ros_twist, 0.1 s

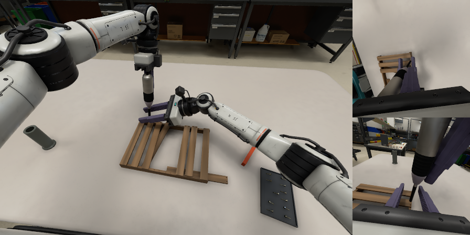R 538 185 71, 4 92 -38, 100 -5 -1, 50. L 573 160 142, -26 2 -97, 96 -6 -26, 0. Base. Head 6 48. Camera 148 9 508, 66 7 -74, 11 -99 0

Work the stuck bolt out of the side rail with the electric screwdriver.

right_twist: {linear: {x: 0.001, y: 0.002, z: -0.005}, angular: {x: 0.00, y: 0.00, z: 0.00}}
right_gripper: {position: 0.050}
left_twist: {linear: {x: 0.000, y: 0.000, z: 0.000}, angular: {x: 0.00, y: 0.00, z: 0.00}}
left_gripper: {position: 0.000}
cmd_vel: {linear: {x: 0.000, y: 0.000}, angular: {z: 0.00}}
head: {pan: 0.00, tilt: 0.00}
